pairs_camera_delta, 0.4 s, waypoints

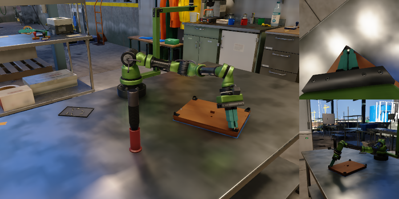R 337 103 962, 11 99 -5, -98 10 -19, 6. Camera 534, -2 -91 -40

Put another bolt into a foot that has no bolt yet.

position x=+0 y=+0 z=+0 grip=+15
